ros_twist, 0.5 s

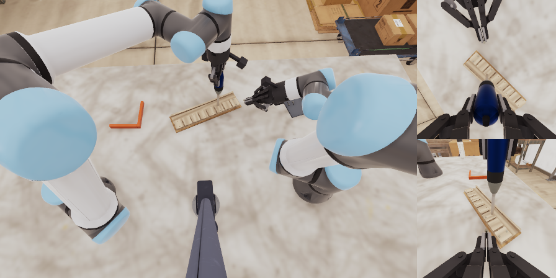R 386 -202 114, 14 80 -59, 98 -18 0, 2. L 430 -71 215, 0 -5 -100, -91 41 -2, 36. Camera -100 -3 841, 41 -2 -91, -6 -100 0

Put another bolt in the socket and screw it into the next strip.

right_twist: {linear: {x: 0.000, y: 0.000, z: 0.000}, angular: {x: 0.00, y: 0.00, z: 0.00}}
right_gripper: {position: 0.000}
left_twist: {linear: {x: -0.026, y: 0.069, z: -0.001}, angular: {x: -0.34, y: -0.13, z: 0.00}}
left_gripper: {position: 0.026}
